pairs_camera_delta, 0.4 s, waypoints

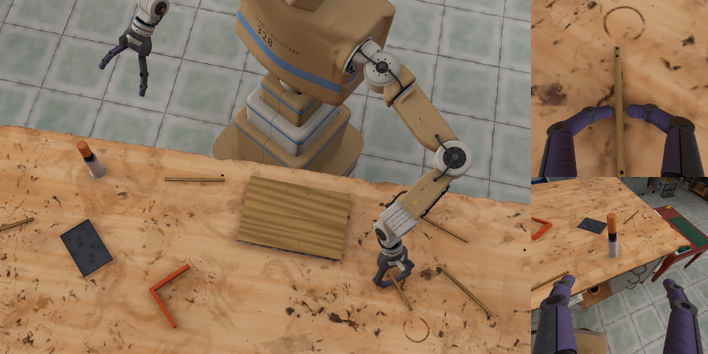R -408 -282 1727, -45 80 40, -81 -55 20, 126, tips 0 -74 146, 0 74 147. L 376 306 1760, 20 73 65, -90 40 -18, 18, tips 0 18 130, 0 -17 130. Base. Camera 1742, 2 -37 -93

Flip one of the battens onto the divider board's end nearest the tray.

R: position x=+0 y=+0 z=+0 thumb thumb_x=+0 thumb_y=+0 thumb_z=+0 index index_x=+0 index_y=+0 index_z=+0 | L: position x=+1 y=+0 z=+0 rotation rx=-0.6 ry=-0.7 rz=-0.1 grip=-11 thumb thumb_x=+0 thumb_y=-4 thumb_z=-2 index index_x=+0 index_y=+6 index_z=-2 | base forward=+0 left=+0 turn_left=+0.0
